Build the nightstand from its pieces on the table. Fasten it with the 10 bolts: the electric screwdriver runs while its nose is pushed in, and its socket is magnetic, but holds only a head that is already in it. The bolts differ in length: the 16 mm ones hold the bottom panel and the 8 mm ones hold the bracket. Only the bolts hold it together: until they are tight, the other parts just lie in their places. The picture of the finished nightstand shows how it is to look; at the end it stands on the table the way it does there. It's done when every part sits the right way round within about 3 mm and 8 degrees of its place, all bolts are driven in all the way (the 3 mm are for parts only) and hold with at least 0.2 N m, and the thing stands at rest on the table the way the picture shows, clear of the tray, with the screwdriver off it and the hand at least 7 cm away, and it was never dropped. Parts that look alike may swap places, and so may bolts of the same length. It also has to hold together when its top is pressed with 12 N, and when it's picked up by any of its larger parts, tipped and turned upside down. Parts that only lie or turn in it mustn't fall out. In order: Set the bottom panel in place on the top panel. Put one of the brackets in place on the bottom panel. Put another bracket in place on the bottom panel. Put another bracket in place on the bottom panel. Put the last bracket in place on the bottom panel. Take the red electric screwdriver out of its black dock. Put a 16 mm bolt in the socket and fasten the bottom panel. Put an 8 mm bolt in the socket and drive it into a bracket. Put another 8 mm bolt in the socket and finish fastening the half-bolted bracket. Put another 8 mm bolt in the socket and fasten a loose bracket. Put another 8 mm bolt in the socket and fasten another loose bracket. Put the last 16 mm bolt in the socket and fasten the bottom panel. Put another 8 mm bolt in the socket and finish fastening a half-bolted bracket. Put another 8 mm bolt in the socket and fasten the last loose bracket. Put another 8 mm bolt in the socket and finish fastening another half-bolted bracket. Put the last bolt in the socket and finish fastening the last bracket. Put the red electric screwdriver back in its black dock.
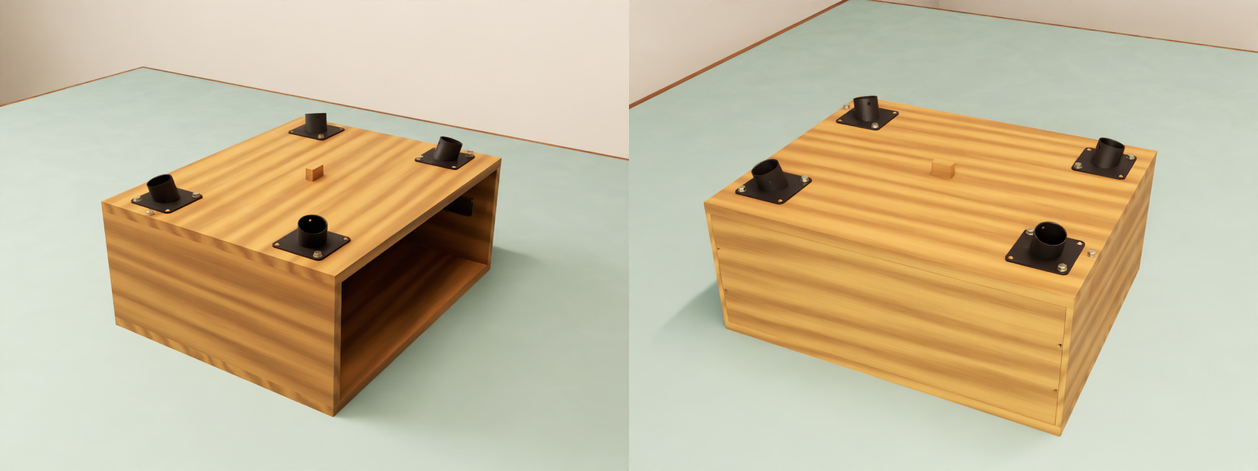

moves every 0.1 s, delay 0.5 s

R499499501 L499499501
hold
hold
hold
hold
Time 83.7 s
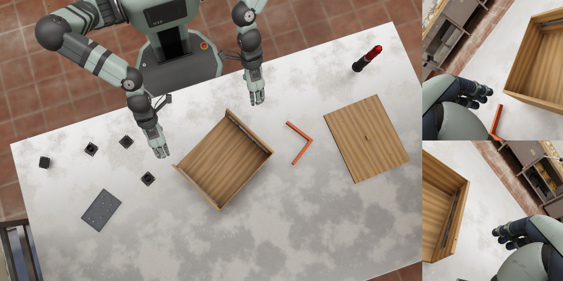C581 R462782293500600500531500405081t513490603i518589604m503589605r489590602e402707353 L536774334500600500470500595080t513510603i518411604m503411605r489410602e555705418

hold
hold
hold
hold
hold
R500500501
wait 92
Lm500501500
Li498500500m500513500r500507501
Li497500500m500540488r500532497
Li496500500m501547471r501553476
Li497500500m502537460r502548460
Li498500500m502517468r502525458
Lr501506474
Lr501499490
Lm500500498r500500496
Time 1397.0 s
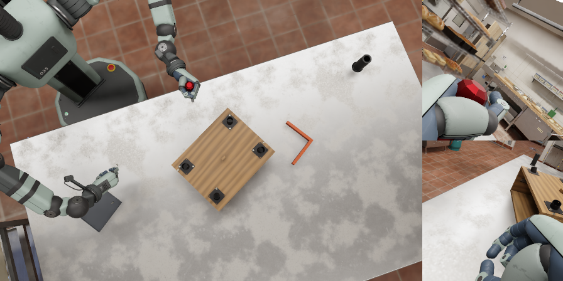C581 R408812269480587544592502539000t514531591i516548592m505536562r492534555e344738271 L484758318487492401401507512000t530445585i516471560m504472560r492475556e455741432

hold
hold
R499500501
hold
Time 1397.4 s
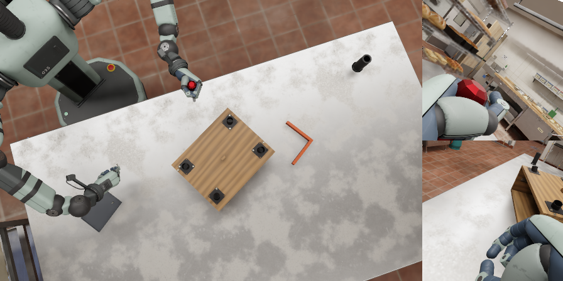C581 R410812270479587544592503539000t514531591i516548592m505536562r492534555e344738272 L487759320487492401401507512000t530445585i516471560m504472560r492475556e455741432

hold
Lt497496498
R499499501 Lr500490487
hold
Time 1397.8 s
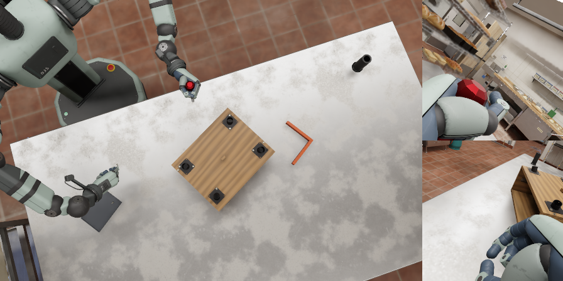C581 R410811270479587544592503539000t514531591i516548592m505536562r492534555e344738272 L485759319487492401401507512000t530445585i517471560m505472560r492475556e455741432

hold
hold
R498501500
R499505500 Lt498496498
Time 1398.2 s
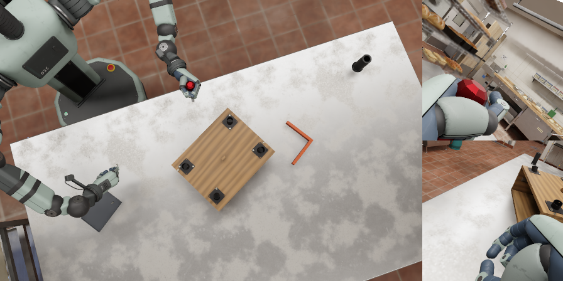C581 R409811270479587544592503539000t514531591i516548592m505536562r492534555e344738272 L485759319487492401401507513000t530445585i516471560m505472560r492475556e455741432

R499513500 Lr499490487
R499524501
R499534501
R499542500
R498546500 Li502492486
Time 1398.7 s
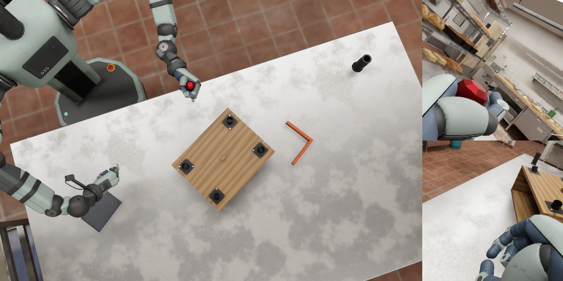C581 R409812270479587544592503539000t514531591i516548592m505536562r492534555e344738272 L485759319487492401401507513000t530445586i516471560m505472560r493475556e455741432

R498544501
R499536500
R499525500 Lt499495497
R499515501
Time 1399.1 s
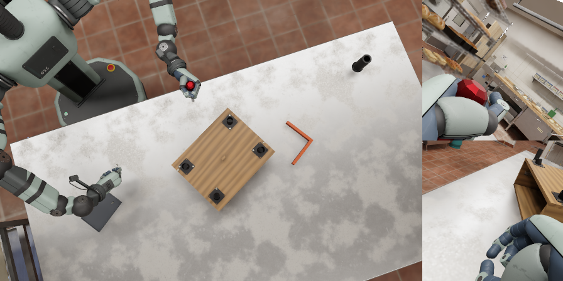C581 R410821270479587544592503539000t514531591i516548592m505536562r492534555e347744270 L485759319487492401401507512000t530445586i516471560m505472560r493475556e455741432

R499506501
hold
hold
hold
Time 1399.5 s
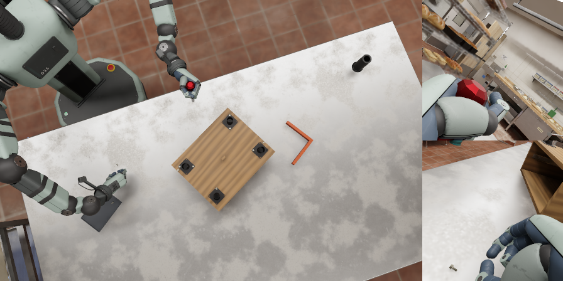C581 R410840270479587544592502539000t514531591i516548592m505536562r492534555e351757269 L485759319487492401401507513000t530445586i517471560m505472560r493475556e455741432

hold
hold
Lr499490487
hold
Lm499491489
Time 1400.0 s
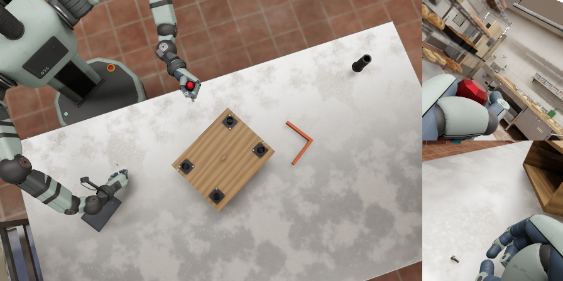C581 R410844270479587544592502539000t514531591i516548592m505536562r492534555e351761269 L486759319487492401401507513000t531445586i517471560m505472560r493475556e455741432

hold
Li501492485
hold
hold
Lm500490489
hold
Lt498496497
Lm501490489
hold
hold
Lt498496498
hold
hold
hold
Li502491486
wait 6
Lt498496498
hold
hold
hold
hold
hold
R498501504
R496503508500499500500
R493507513500498500500 Lm500490489
R491511517500498499500
R492512516500498499500
R495511511
R497509505
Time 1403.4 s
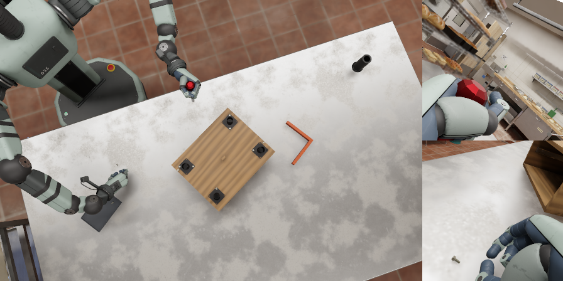C581 R410845271479587544592502539000t514531591i516548592m505536562r492534555e351761269 L485759319487492401401507513000t530445586i516471560m505472560r493475556e455741432

R498506502
R498504500
R499502500
hold
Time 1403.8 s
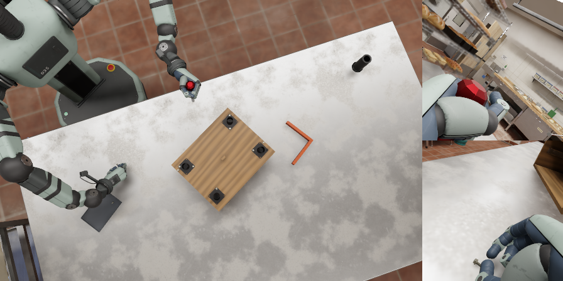C581 R407849277478588543591502542000t514531591i516548592m505536562r492534555e353760270 L485759319487492401401507513000t530445586i516471560m505472560r493475556e455741432

hold
Rt500499500
Lm499490489
hold
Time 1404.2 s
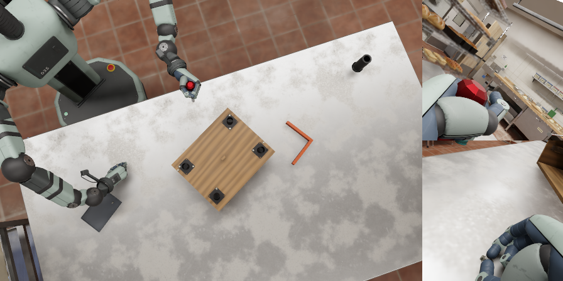C581 R406852277478587543591502542000t515531590i516548592m505536562r492534555e353762270 L486759319487492401401507513000t530445586i516471560m505472560r493475556e455741432

hold
hold
hold
Ri499501500
Lm501490489
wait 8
Ri500500501
hold
hold
hold
hold
hold
R498500501i499500500
hold
hold
R498500501
hold
hold
hold
hold
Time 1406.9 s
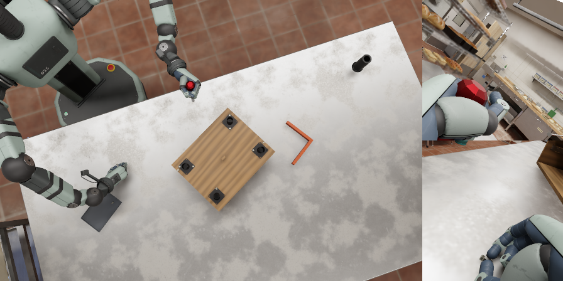C581 R407852277478588543591502542000t515530590i515548592m505536562r492534555e353762270 L486759319487492401401507513000t530445586i516471560m505472560r493475556e455741432

hold
hold
hold
Lt498497498
hold
hold
Lt498496498
Lm499490489
hold
hold
hold
hold
Lm501490489
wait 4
Ri500499500
Rt500504500i501496500
Rt500505500i501495500
Ri501495500
Rt500504500 Lt498495497r499490488
Rt500501499i500498499
Rt500502498i500497497m500500498r500500498
Rm500500497
Rt500504498i500496498r500500497
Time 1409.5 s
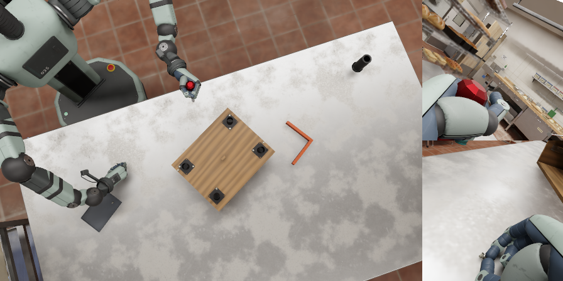C581 R406852278478588543591502542000t515534590i516545592m505536562r492534555e353762270 L485759319487492401401507513000t530445586i516471560m505472560r493475556e455741432

Ri501496498m500500497
Rm500500497r500500498
Rr500500498 Lt499495497
Rm500500498
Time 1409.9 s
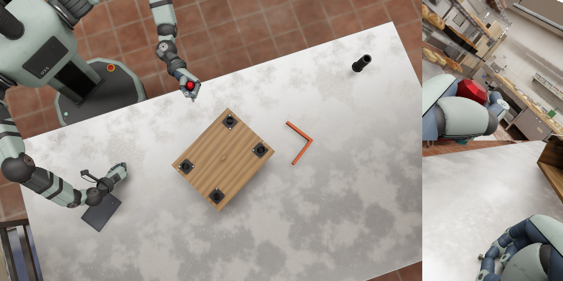C581 R406852278478588543591502542000t515533590i516544592m505536561r492534554e353762270 L485759319487492401401507513000t530445585i516471560m505472560r492475556e455741432

Rr500501498
Rm500501499
hold
hold
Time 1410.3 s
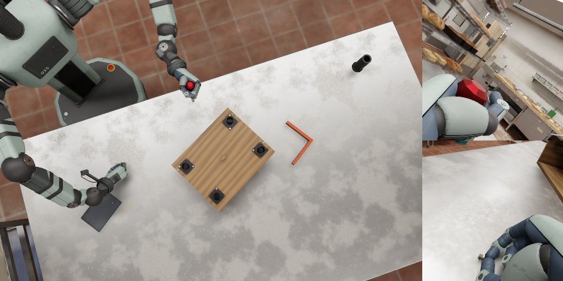C581 R406852278478588543591502542000t515534590i516544592m505536558r492534552e353762270 L485759319487492401401507513000t530445585i516471560m505472560r492475556e455741432

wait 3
Lr500490487
Lt498496498m499490489
Rt500502499i500498499
Rt500501500i500499500
Rt500499500i500501500
hold
Rt500498500i500502500 Lm500490489
Rt500497500i500502500
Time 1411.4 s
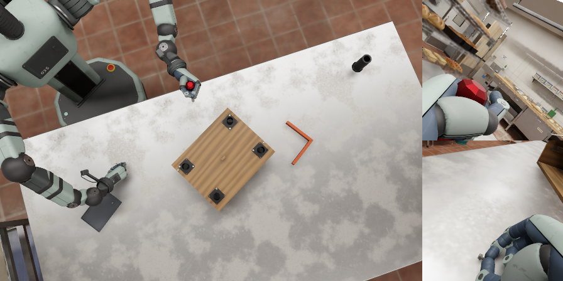C581 R406852278478588543591502542000t515534590i516544592m505537556r492535549e353762270 L485759319487492401401507513000t531445585i516471560m504472560r493475556e455741432

Rt500495500i500504500
Rt500495500i500505500 Lm501490489r499490487
Rt500497500
Rt500499500i500501500
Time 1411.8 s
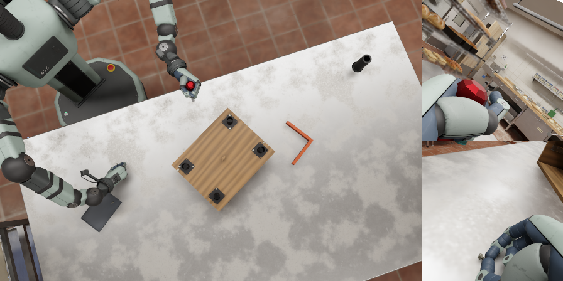C581 R406852278478588543591502542000t515533590i516545592m505537556r492535549e353762270 L486759319487492401401507513000t531445586i516471560m504472560r493475556e455741432

hold
Rt500501500
R498498500i500499500
R498496500 Lt497496498
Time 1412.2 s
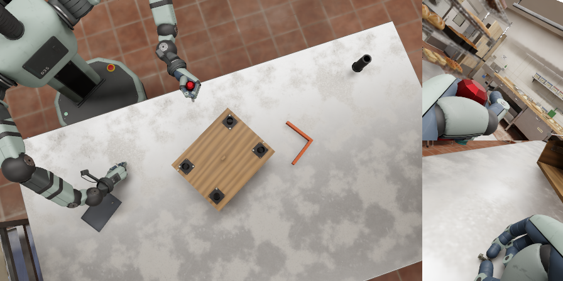C581 R406852278478588543591502542002t515529590i516549591m505537556r492535549e353762270 L485759319487492401401507513000t531445586i516471560m505472560r493475556e455741432

R500493498i499500500m500499507r500499506
R502489495t500503499i500498499m500499505r500499505
R505486490i500497499m500500502r500500502
R506485487m500500498r500500498
R506487487t500502500m500500497
R505490488t499499501i499502501m500500503r500499503
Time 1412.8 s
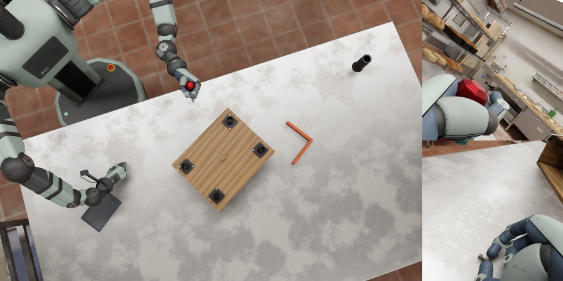C581 R406852277478588543591502542001t515529590i516549591m505537556r492535549e353761270 L486759319487492401401507513000t531445586i516471560m505472560r493475556e455741432

R502493492m500499503
R500496497m500500504 Li502491487
Lm500490489
Lt498496497
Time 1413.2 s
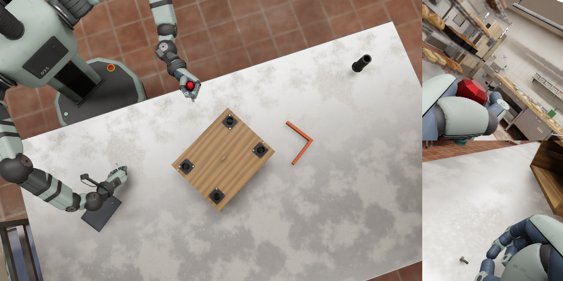C581 R409846273478588543591502542000t515532589i516546590m505537559r492534552e352760269 L485759319487492401401507513000t530445586i516471560m505472560r493475556e455741432

hold
hold
Lr499490487
hold
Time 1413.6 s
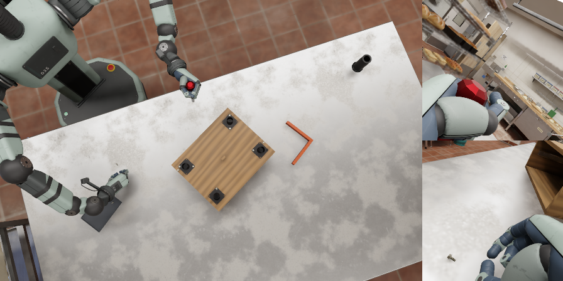C581 R410844270478587543591502542000t514531590i515548591m505536562r492533556e352762269 L485759319487492401401507513000t530445586i516471560m505472560r493475556e455741432

Li502491486
Lm499491489
hold
hold
hold
hold
Lt499496498
Lm501490489
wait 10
Li501491486
hold
hold
Lt498496498
hold
hold
hold
Lm500491489
hold
hold
hold
hold
hold
hold
Li502492486
hold
hold
hold
hold
hold
hold
Li502492485
hold
hold
hold
hold
hold
hold
hold
Lm499490489
hold
hold
Lt497495497
hold
R497501503 Lm501490489
R496503507
R493506512500499500500
R491509516
R491511517
R492511514
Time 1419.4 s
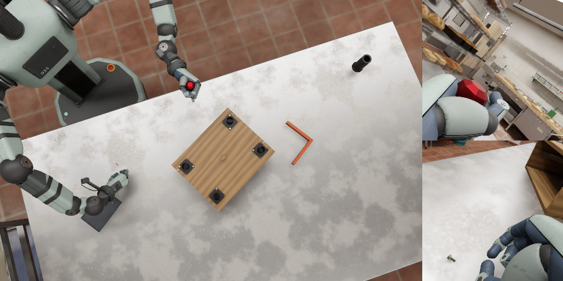C581 R410844270478588543591502542000t514531590i515548592m505536562r492534556e352762269 L485759319487492401401507513000t530445586i516471560m504472560r492475556e455741432

R495509509 Lt498496498
R497507504
R498505502 Li502491486
R498503501
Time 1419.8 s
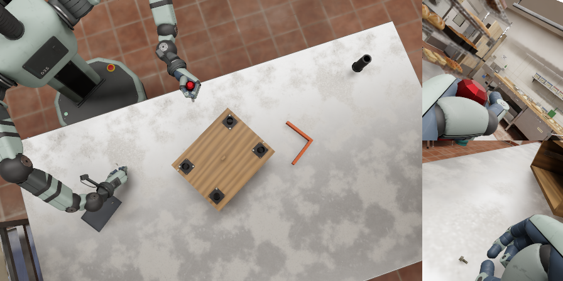C581 R408847274478587543591502542000t514531590i515548592m505536562r492534556e353760270 L485759319487492401401507513000t530445585i516471560m505472560r493475556e455741432

R499502500
R499501500
hold
hold
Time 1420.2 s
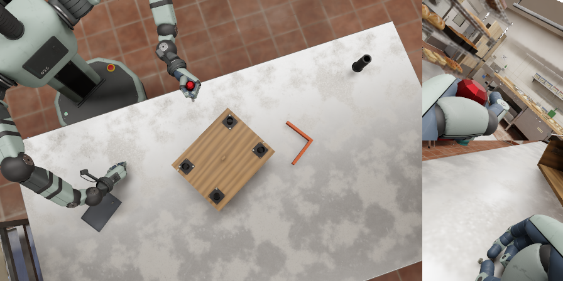C581 R406851278478587543590502542000t514531590i515548592m505536562r492534556e354760270 L486759319487492401401507513000t530445586i516471560m505472560r493475556e455741432

Lt499495497
hold
hold
hold
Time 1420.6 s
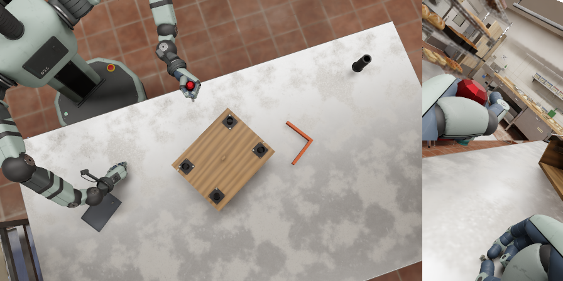C581 R406852278478587543591502542000t514531590i515548591m505536562r492534556e354762270 L485759319487492401401507513000t531445586i517471560m505472560r493475556e455741432

hold
hold
Ri500499501
Li501491486
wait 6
Lm499490489r499490488
Ri500500499 Lt498496497
hold
Ri500501499
Ri500501500 Lt498496498
Li502491486m501490489
Rt501500501
hold
R498498501
hold
hold
hold
R498500501
R499501501
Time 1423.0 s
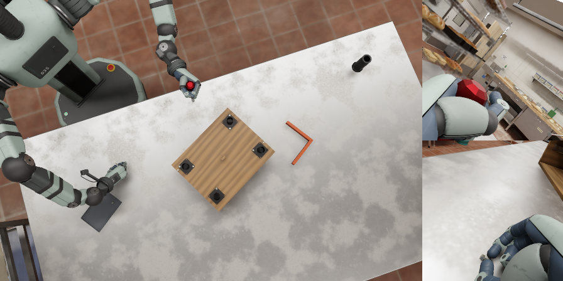C581 R406852278478587543591502542000t515531590i515548591m505536563r492534556e354761270 L485759319487492401401507513000t530445585i516471560m505472560r492475556e455741432

Lt498496498
Rt499500500
hold
hold
hold
